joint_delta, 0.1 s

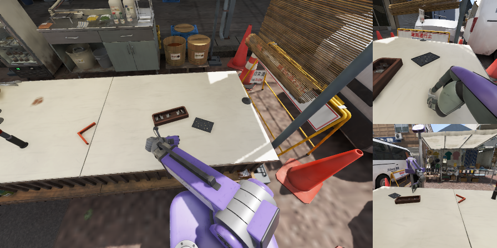R joints -41 64 55 -51 -77 162, 539 204 795, 57 -1 -82, -2 -100 0, 1, tips 15 33 122, 16 62 122, 6 36 86, -9 31 78, -18 33 70. Torso joints 683. Base. Head -5 54. Camera 28 166 1653, 59 -5 -81, -9 -100 0

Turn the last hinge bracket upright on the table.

R500491503499506507501t500500500i500500499m500500500r500500500l500500501
